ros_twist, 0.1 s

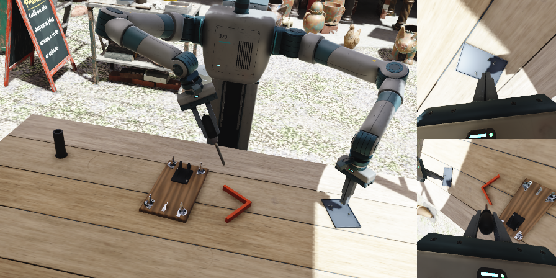R 597 -6 250, 1 42 -91, 30 -87 -39, 33. L 582 508 45, -4 1 -100, -67 -74 2, 2. Base. Camera 1760 149 982, -83 -12 -54, -19 98 8

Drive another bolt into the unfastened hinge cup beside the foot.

right_twist: {linear: {x: 0.000, y: 0.000, z: 0.000}, angular: {x: 0.00, y: 0.00, z: 0.00}}
right_gripper: {position: 0.023}
left_twist: {linear: {x: 0.000, y: -0.001, z: -0.051}, angular: {x: 0.00, y: 0.00, z: 0.00}}
left_gripper: {position: 0.000}
cmd_vel: {linear: {x: 0.000, y: 0.000}, angular: {z: 0.00}}
